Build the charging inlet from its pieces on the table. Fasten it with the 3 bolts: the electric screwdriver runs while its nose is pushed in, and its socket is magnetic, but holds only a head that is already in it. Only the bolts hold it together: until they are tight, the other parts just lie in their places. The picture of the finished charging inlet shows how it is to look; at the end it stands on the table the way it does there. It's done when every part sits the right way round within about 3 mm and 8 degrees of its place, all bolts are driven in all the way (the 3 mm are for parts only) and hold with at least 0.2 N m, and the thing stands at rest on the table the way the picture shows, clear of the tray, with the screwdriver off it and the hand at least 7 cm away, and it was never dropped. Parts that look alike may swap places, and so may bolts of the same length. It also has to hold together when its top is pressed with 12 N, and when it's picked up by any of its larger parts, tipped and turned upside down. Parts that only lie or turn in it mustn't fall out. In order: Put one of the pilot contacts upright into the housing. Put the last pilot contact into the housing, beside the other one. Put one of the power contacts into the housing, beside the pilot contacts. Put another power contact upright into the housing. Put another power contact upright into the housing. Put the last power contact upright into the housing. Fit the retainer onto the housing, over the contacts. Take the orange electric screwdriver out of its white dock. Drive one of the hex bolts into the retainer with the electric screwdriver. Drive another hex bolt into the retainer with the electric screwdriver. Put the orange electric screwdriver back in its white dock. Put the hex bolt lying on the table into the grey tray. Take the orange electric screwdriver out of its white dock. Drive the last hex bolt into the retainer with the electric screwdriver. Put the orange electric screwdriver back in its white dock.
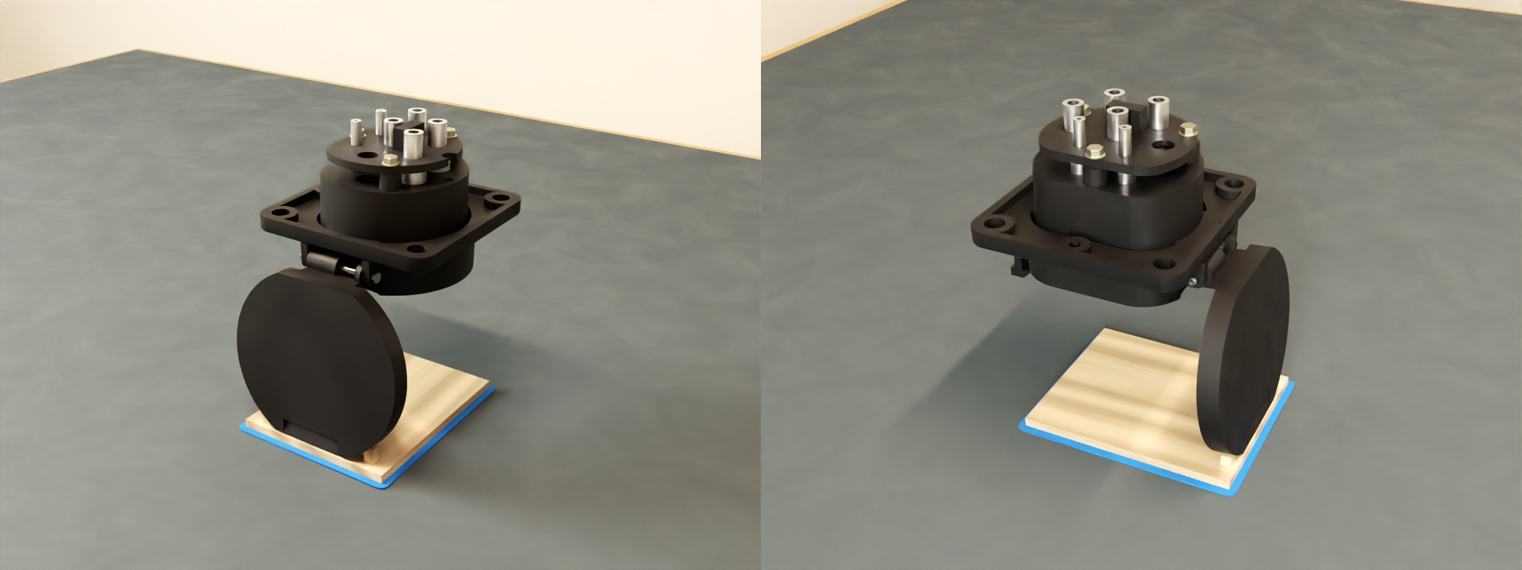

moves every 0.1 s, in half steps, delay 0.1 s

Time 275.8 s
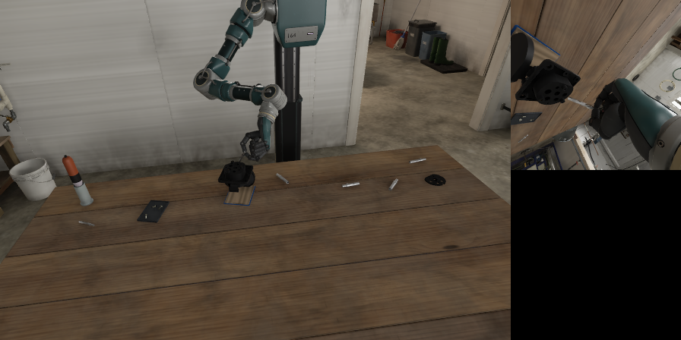C534 R479636475413536467549562438000t518539606i519555607m507545564r489542557l479541552e448600557

R504528502
R504520502e500498500
R502512502
R500506502
R502504502496498498500
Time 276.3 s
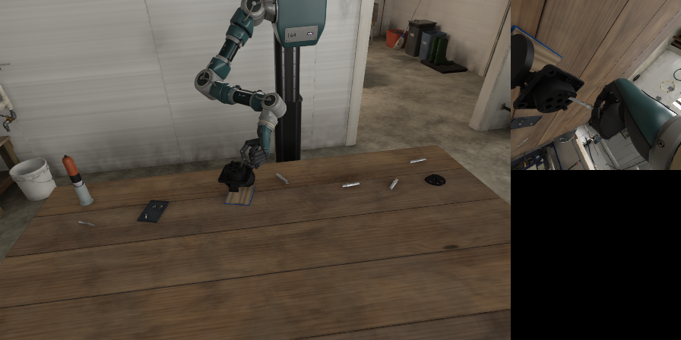C534 R479641474413536466549562438000t518539606i519555607m507545564r489542557l479541552e448600557

R502502500493498493500
R500498504489500491500
R497496506487500489500
R495496508483500488500
R495494510483500486500
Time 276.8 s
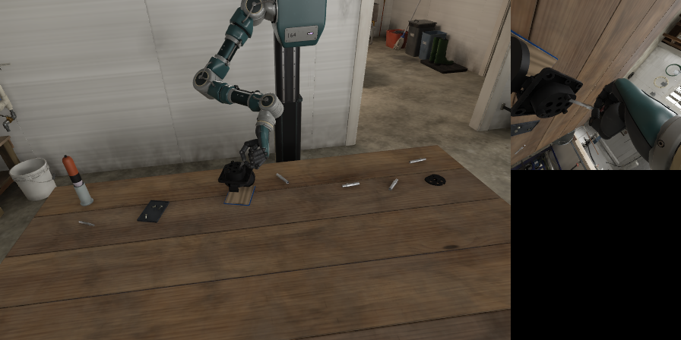C534 R478642475416539463554552434000t518539606i519555607m507545564r489542557l479541552e445600561

R495494512481500486500
R495494514479500484500
R495494514477500484500
R493492513476500482500
R493494511477500484500
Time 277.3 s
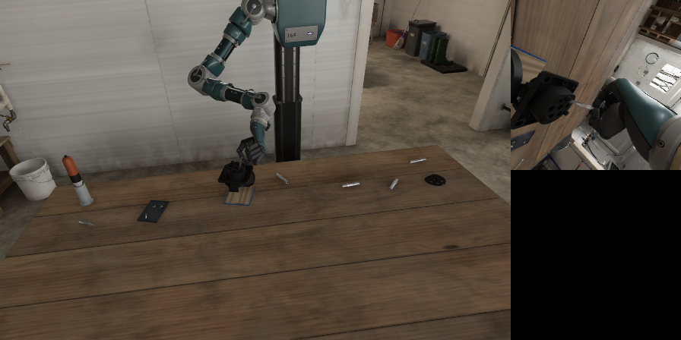C534 R477641477422544455560531426000t518539606i519555608m507545564r489542557l479541552e438599570

R495496510481500486500
R497498508487500491500
R497498508491500493500
R499498508492500495500
R499500506494500497500
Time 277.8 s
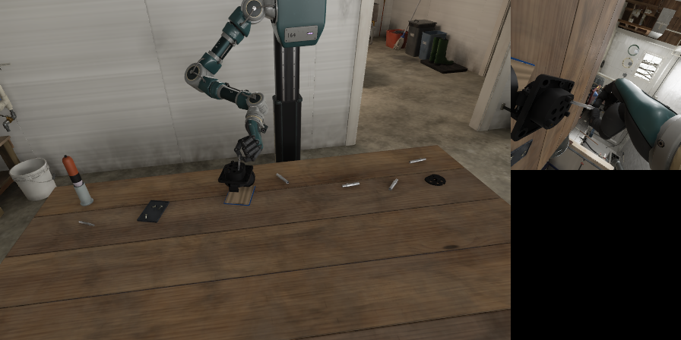C534 R475640479427545449562514423000t518539606i519555608m507545564r489542557l479541552e435598575

R500500504496500498500
hold
hold
hold
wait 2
R500500504496500498500
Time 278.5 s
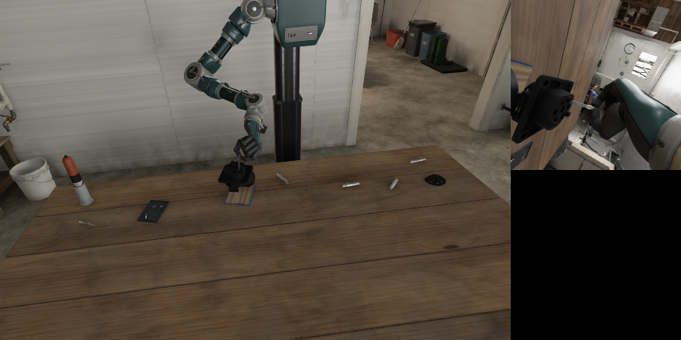C534 R475640479427545448562512423000t518539606i519555608m507545564r489542557l479541552e435598576

R497500506492500495500
R497500510491500493500
R497502510489500493500
R497504510489500493500
R497506510491502493500
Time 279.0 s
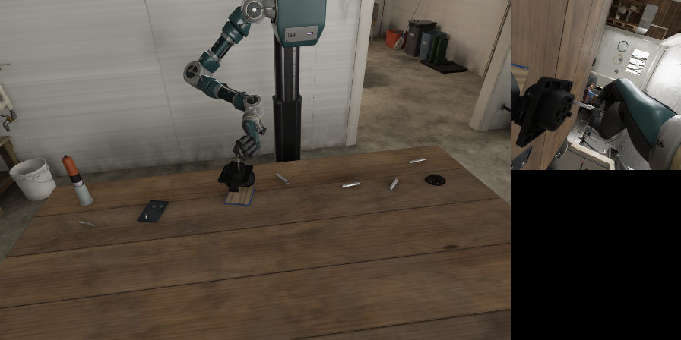C534 R474641481430545445563501422000t518539606i519555608m507545564r489542557l479541552e434598580

R497508506
R500510504496500498500
R502510502
R502510502500500500500
R502510502504500498500
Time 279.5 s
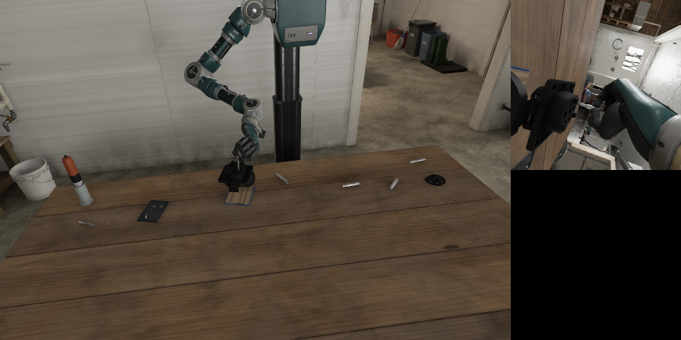C534 R473644481431545444562498422000t518539606i519555608m507545564r489542557l479541552e434599582

R502510502507500495500
R500508502509500491500
R500506502512500485500
R500504502514500483500
R500504502514500483500
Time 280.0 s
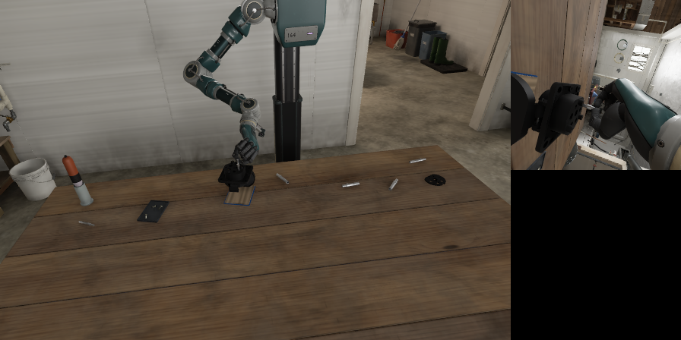C534 R473647481436557448562499422000t519540606i519555608m507545564r489542557l479541552e432597581

R500506502516500481500
R500508502516500481500
R500508500516500481500
R500508500514500481500
R500508500514500481500
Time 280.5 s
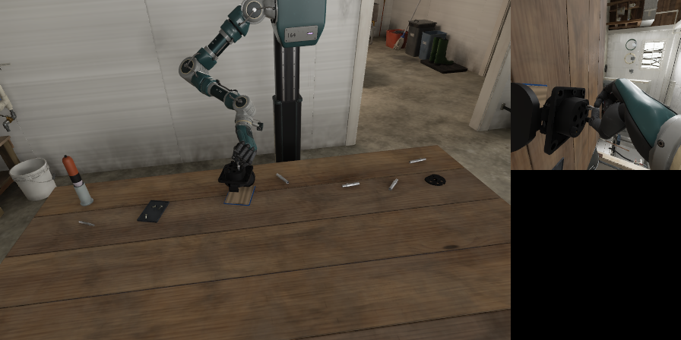C534 R473650481447573458562499422000t519540606i519555607m507545564r489542557l479541552e429592579

R502508502514498483500
R502506502513498487500
R502504502509500491500
hold
hold
